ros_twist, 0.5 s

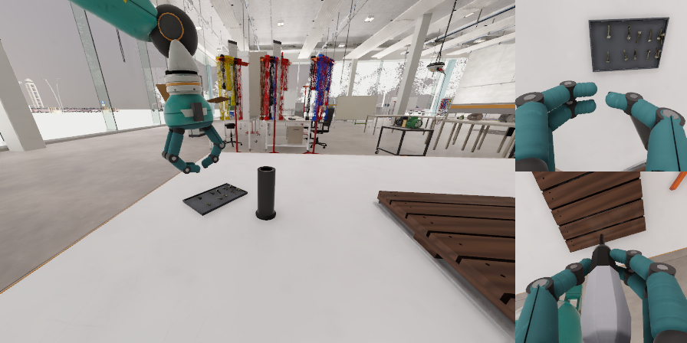R 439 -315 287, 0 0 -100, -1 -100 0, 19, tips 0 -18 143, 12 19 146, -12 18 145. L 473 267 111, 6 -3 -100, 89 -44 7, 9, tips 0 14 129, 12 -13 131, -12 -13 131. Base. Head 20 20. Camera 190 31 232, 88 33 -34, 35 -94 0

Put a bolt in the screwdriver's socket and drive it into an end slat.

right_twist: {linear: {x: 0.000, y: 0.000, z: 0.000}, angular: {x: 0.00, y: 0.00, z: 0.00}}
right_gripper: {position: 0.004}
right_thumb: {thumb_x: 0.000, thumb_y: 0.000, thumb_z: 0.000}
right_index: {index_x: 0.000, index_y: 0.000, index_z: 0.000}
right_middle: {middle_x: 0.000, middle_y: 0.000, middle_z: 0.000}
left_twist: {linear: {x: 0.000, y: 0.001, z: 0.000}, angular: {x: 0.00, y: 0.00, z: 0.00}}
left_gripper: {position: 0.010}
left_thumb: {thumb_x: 0.000, thumb_y: 0.000, thumb_z: 0.000}
left_index: {index_x: 0.000, index_y: 0.000, index_z: 0.000}
left_middle: {middle_x: 0.000, middle_y: 0.000, middle_z: 0.000}
cmd_vel: {linear: {x: 0.000, y: 0.000}, angular: {z: 0.000}}
head: {pan: -0.01, tilt: 0.00}
